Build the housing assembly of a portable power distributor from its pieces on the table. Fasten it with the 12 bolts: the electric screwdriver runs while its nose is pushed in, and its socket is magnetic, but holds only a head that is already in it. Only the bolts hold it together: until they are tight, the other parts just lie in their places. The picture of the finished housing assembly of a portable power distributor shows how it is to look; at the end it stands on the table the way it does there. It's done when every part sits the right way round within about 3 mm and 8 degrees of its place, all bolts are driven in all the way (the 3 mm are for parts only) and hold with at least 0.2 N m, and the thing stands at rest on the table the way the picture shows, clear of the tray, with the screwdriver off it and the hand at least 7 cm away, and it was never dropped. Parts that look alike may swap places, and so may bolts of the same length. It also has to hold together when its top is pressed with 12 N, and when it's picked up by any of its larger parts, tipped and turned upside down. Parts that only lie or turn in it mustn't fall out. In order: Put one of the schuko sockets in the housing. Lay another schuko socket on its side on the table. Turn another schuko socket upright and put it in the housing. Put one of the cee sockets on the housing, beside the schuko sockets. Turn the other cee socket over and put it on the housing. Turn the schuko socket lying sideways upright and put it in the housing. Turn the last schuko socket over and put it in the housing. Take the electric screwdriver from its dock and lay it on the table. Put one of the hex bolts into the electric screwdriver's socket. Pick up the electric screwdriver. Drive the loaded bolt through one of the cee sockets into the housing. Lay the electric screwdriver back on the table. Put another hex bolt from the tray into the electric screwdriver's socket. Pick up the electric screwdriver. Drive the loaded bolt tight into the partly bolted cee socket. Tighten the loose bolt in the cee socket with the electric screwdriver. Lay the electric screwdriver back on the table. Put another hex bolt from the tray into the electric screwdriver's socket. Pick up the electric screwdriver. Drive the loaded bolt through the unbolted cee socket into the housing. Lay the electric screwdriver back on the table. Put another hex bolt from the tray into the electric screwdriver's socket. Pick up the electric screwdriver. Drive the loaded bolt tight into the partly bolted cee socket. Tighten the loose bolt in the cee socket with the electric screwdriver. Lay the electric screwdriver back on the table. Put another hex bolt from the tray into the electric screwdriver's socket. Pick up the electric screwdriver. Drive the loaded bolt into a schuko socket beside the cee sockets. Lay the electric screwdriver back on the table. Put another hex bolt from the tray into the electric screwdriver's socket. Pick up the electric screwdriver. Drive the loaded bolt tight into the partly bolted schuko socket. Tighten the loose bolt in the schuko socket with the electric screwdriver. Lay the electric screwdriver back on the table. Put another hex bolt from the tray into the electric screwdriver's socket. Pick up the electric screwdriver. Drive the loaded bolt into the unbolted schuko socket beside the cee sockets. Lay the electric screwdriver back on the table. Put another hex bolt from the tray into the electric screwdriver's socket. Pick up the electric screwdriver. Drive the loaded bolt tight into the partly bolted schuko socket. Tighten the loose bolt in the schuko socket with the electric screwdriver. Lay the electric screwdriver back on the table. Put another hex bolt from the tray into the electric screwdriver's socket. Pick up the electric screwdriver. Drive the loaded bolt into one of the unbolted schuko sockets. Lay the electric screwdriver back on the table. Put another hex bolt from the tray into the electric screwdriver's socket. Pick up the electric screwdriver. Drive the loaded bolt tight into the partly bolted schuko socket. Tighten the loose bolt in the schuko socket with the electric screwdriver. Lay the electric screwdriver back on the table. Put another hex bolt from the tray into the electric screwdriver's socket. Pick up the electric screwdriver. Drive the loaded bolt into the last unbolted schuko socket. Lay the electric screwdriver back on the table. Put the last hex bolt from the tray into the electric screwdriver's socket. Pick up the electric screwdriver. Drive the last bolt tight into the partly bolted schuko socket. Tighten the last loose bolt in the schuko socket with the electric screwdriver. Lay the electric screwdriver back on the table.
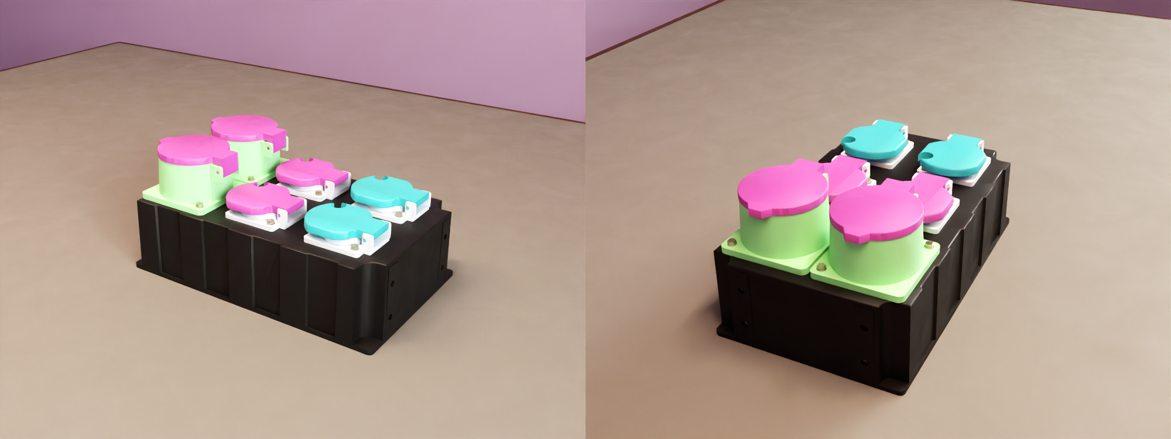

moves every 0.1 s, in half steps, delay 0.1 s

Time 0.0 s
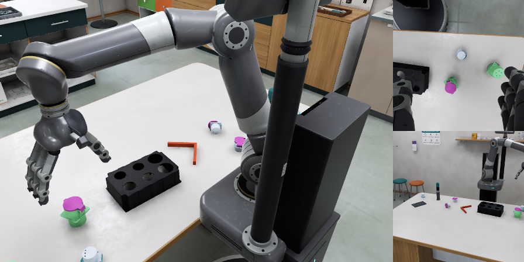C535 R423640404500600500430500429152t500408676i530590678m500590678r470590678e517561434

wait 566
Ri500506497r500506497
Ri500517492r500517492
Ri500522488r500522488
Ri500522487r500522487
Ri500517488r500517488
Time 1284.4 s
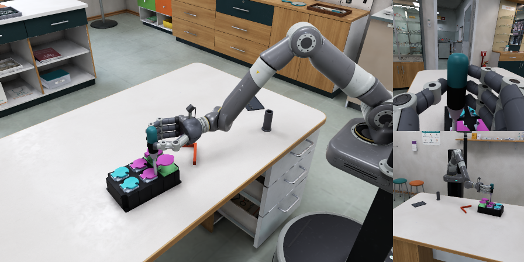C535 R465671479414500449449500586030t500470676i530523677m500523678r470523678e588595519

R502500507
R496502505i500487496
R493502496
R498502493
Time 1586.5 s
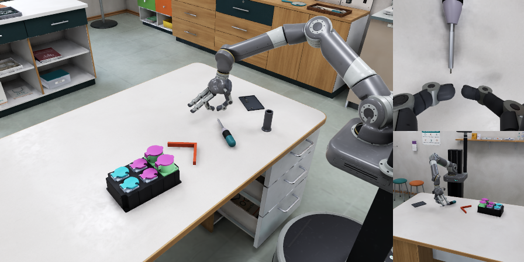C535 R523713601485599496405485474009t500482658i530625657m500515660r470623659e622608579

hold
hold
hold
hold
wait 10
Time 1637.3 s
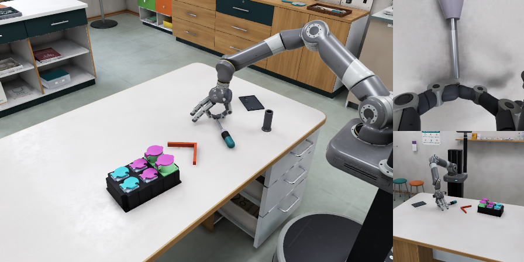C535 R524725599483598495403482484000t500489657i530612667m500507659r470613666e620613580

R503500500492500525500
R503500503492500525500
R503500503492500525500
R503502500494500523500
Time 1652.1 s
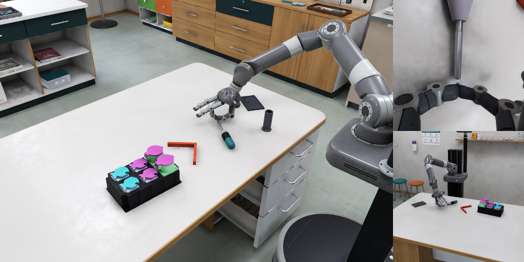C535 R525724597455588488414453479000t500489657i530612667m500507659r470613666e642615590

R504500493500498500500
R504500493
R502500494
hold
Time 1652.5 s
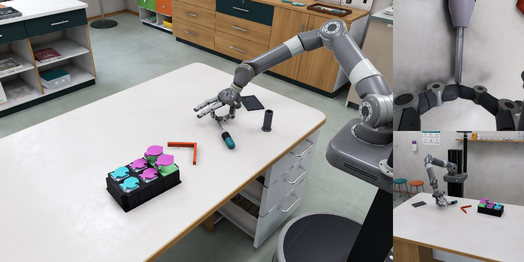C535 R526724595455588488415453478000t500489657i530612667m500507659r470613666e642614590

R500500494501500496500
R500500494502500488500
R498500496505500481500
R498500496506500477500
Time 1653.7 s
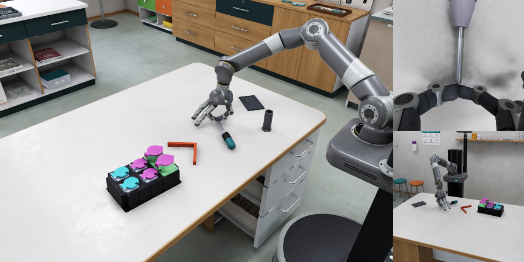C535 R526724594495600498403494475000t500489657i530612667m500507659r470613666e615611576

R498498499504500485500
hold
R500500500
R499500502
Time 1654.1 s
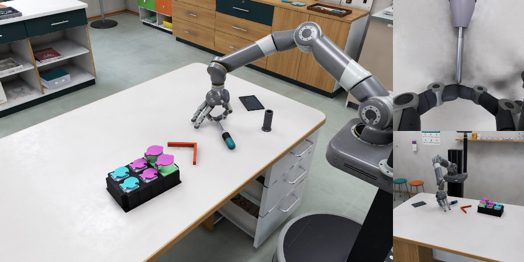C535 R526724594503600500403503475000t500489657i530612667m500507659r470613666e611612573

R498500506
R497500510
R498500509
R498500506
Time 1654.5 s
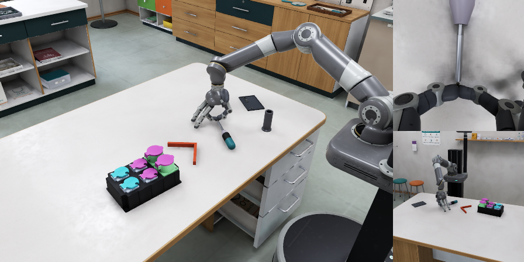C535 R525724596503600500403503475000t500489657i530612667m500507659r470613666e610613573

R499500504
hold
hold
hold
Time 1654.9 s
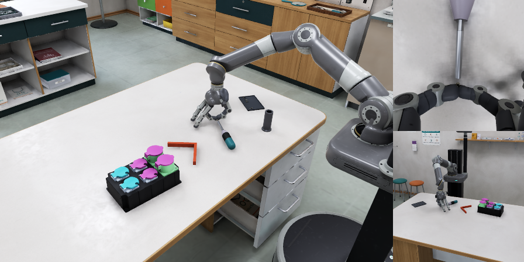C535 R525724596503600500403503475000t500489657i530612667m500507659r470613666e610613573

R500500500
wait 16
R501500496501500498500
R504500493
R503500490
R505500491
R504500493
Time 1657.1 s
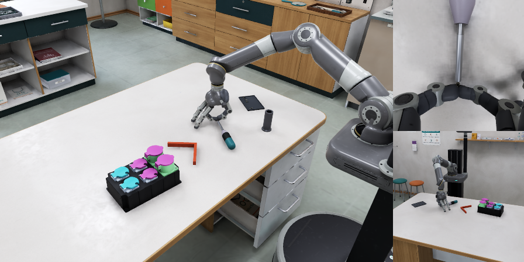C535 R526725595504600501403504475000t500489657i530612667m500507659r470613666e610613573

R502500494
R500500494
R500500494499500502500
R501500496498500509500
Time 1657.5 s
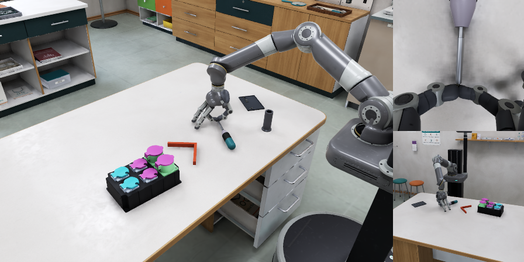C535 R526724594503600501403504475000t500489657i530612667m500507659r470613666e610612573

R503500497496500515500
R504500498496500517500
R503500497496500517500
R503500497497500510500
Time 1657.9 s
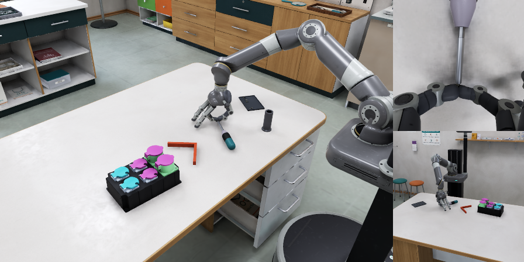C535 R526725594495600499403494475000t500489657i530612667m500507659r470613666e616610576

hold
R498500499
R499500502
R498500506
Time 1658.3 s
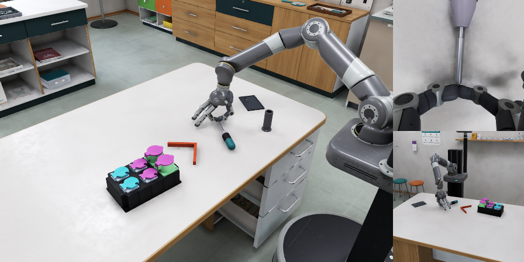C535 R526725594490599498404490475000t500489657i530612667m500507659r470613666e618609577

R498500509
R498500509
hold
hold
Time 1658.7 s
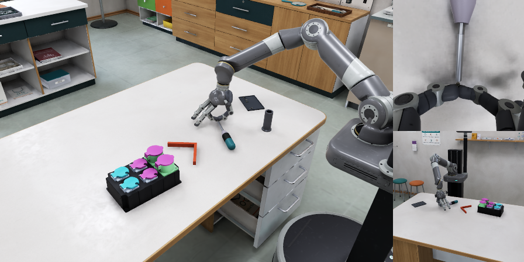C535 R526725595490599497404490475000t500489657i530612667m500507659r470613666e618610577

R499500502
hold
hold
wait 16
R501500498499500502500
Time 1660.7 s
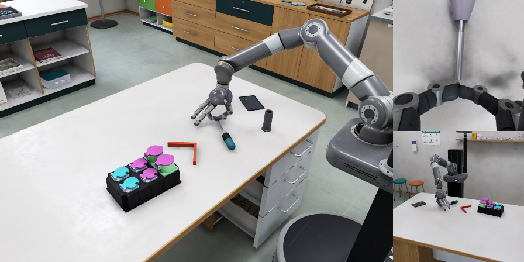C535 R526725596490599497404490475000t500489657i530612667m500507659r470613666e618610577

R503500497498502506500
R504500495498502509500
R504498493498500509500
R502498491498500509500
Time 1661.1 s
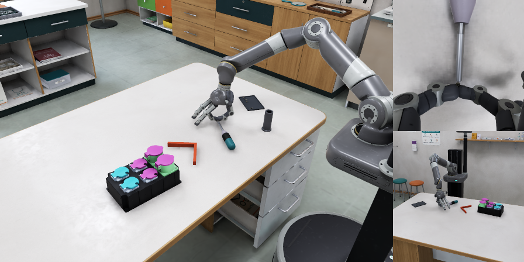C535 R526725595486599496404485476000t500489657i530612667m500507659r470613666e620610579

R502500494
R504500495
R502500494
R502500494499500502500
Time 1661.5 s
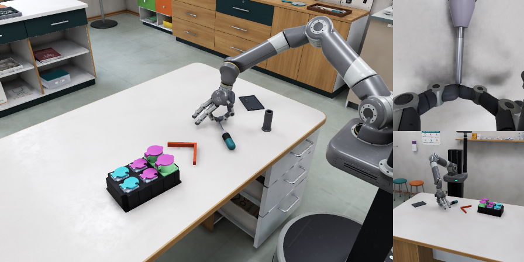C535 R526724594483598496404482476000t500489657i530612667m500507659r470613666e623608579

R501500496496500507500e520504514
R501500498496500515500
R503500500495500519500
R504500498495500522500
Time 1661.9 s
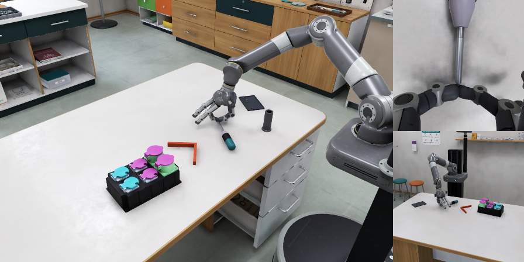C535 R527725593476597494406475477000t500489657i530612667m500507659r470613666e627609582

R503502497494500523500
R503502497494500523500
R501502498495500522500
R501500498496500517500
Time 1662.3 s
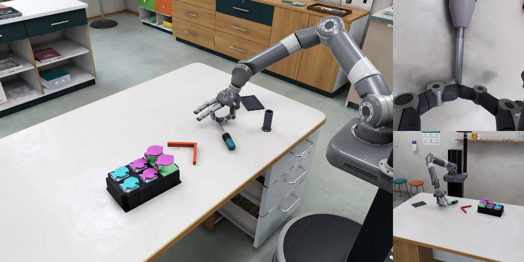C535 R526725593458590490412457478000t500489657i530612667m500507659r470613666e639611588

R501500498497500510500
R501500498
R499500502
R499498504
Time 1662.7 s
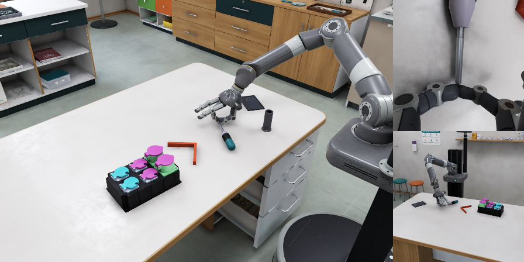C535 R526724593454588488414453479000t500489657i530612667m500507659r470613666e642613589

R499498507
R499500510
R499502507
R500500506
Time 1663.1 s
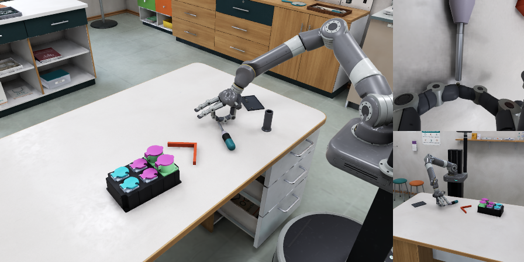C535 R526724594454588488414453479000t500489657i530612667m500507659r470613666e642613590

hold
R500500503
hold
hold
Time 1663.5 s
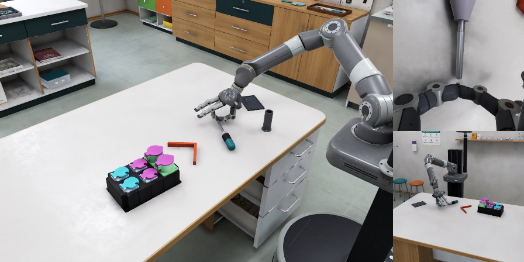C535 R526724595454588488414453479000t500489657i530612667m500507659r470613666e642614590

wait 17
R500502497
R498504496500502500500
R498504493
R498504493
R499502492
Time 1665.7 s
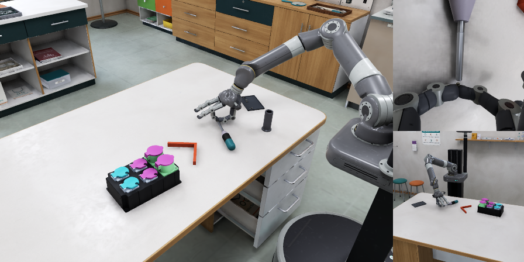C535 R526725594454588489414453480000t500489657i530612667m500507659r470613666e642614590

R501500493
R501498493
R501498496
R501500496501500493500
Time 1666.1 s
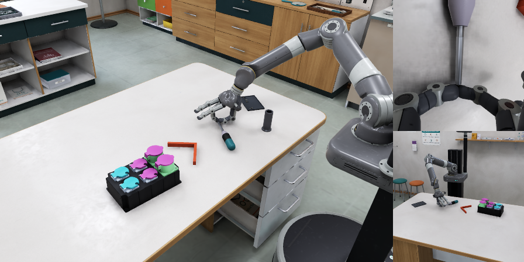C535 R526725593454588489414453480000t500489657i530612667m500507659r470613666e641613589

R500500497503500484500
R497498495504500483500
R498498496504500483500
R500498497503500487500
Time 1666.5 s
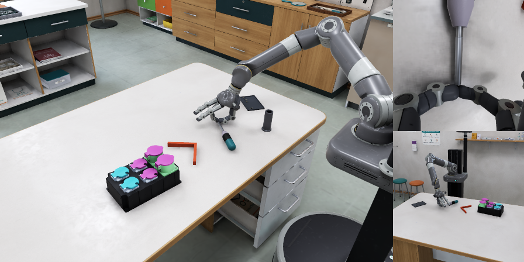C535 R526725592463592491410462479000t500489657i530612667m500507659r470613666e634610585

hold
R499500502
R499500504
R499500507
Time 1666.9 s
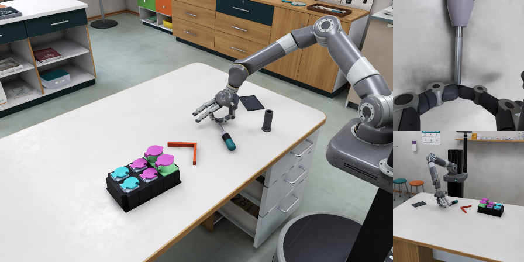C535 R526725592467594491408466479000t500489657i530612667m500507659r470613666e633610585

R499500507
R498500509
R496500507
hold
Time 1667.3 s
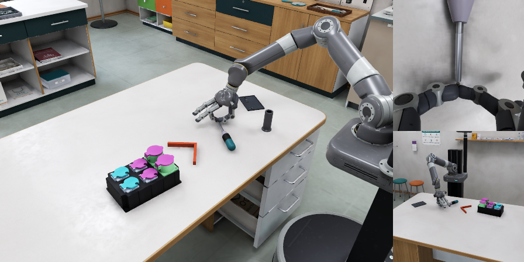C535 R526725594467594491408466479000t500489657i530612667m500507659r470613666e632610585

hold
hold
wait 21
R503502497
R504504493502498501500
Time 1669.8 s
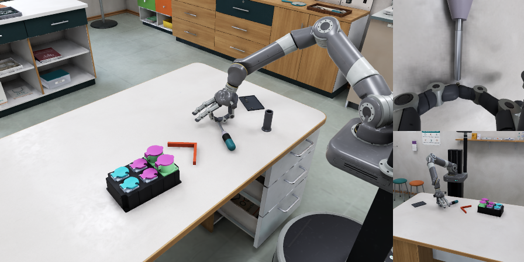C535 R525725594467594492408466479000t500489657i530612667m500507659r470613666e632611585

R504502493
R504500493
R502500494
R501500496499500502500
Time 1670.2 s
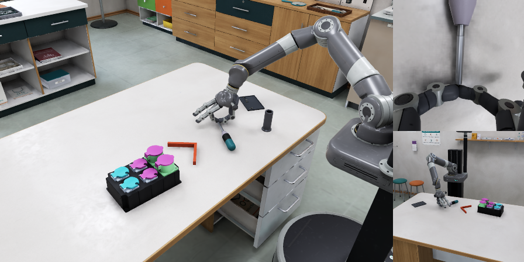C535 R526726593467594492409466478000t500489657i530612667m500507659r470613666e633610585

R501500498496500507500e521510512
R504500498496500515500
R504500498496500517500
R503500497496500517500
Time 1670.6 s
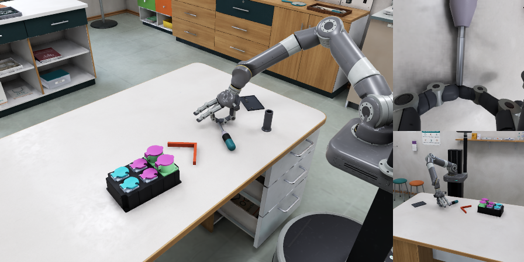C535 R527726592460591490412459479000t500489657i530612667m500507659r470613666e637611587

R500500497
hold
R497500500
R499500504
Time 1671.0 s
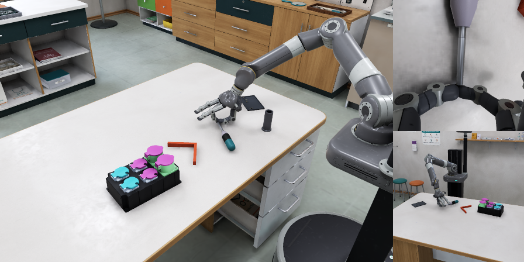C535 R526726592455588489414453479000t500490657i530612667m500507659r470613666e641613589

R498500509
R497500510m500498498
R496500507
R499500504
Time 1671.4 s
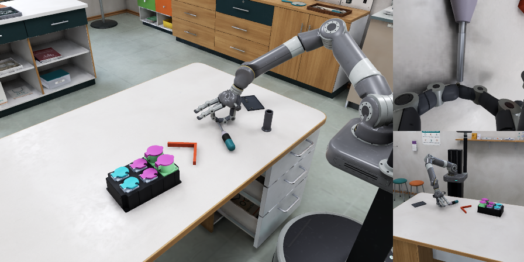C535 R526726594455588489414453479000t500490657i530612667m500507659r470613666e641614589

hold
hold
R499500502
hold
hold
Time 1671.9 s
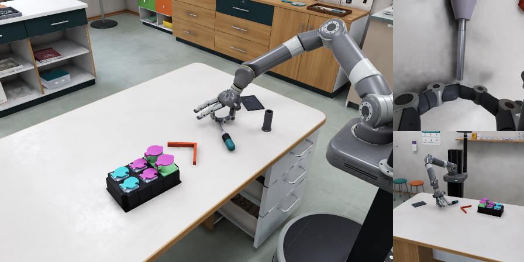C535 R526726594455588489414453479000t500490657i530612667m500507659r470613666e641614590

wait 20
R501500498
R501498496499500502500
R501496493
R499496492
R499498492
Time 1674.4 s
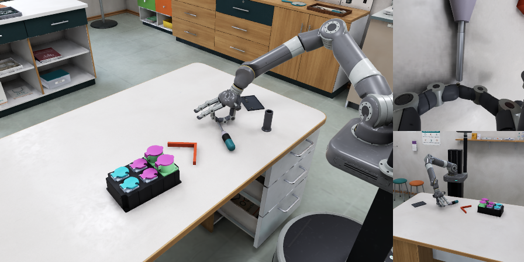C535 R526725594454588488414453479000t500490657i530612667m500507659r470613666e642614590

R502500494
R503500497
R503500497
R500500497501500493500
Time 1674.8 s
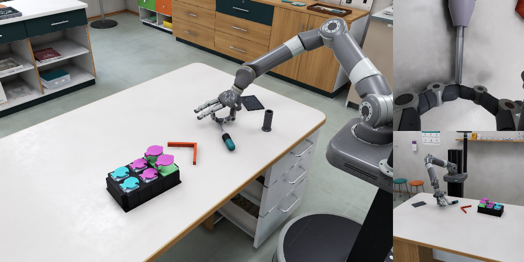C535 R526725592454588488414452479000t500490657i530612667m500507659r470613666e642613589

R500500497503500487500m500498499
R497500497504500483500
R498500499504500483500
R498500499505500488500
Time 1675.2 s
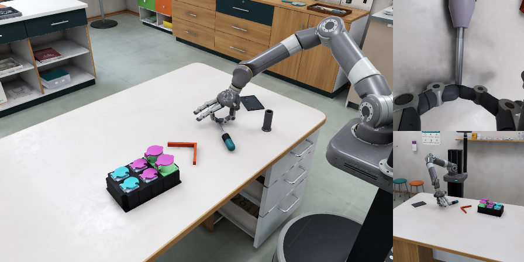C535 R526725592461592490411460479000t500490657i530612667m500507659r470613666e637611587

R500500497502500494500
R500500500
R500500503
R499500504
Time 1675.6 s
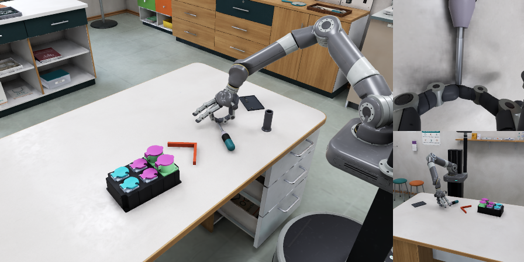C535 R526725592466594491409465478000t500490657i530612667m500507659r470613666e633610585

R498500509
R498500509
R499500507
R499498504
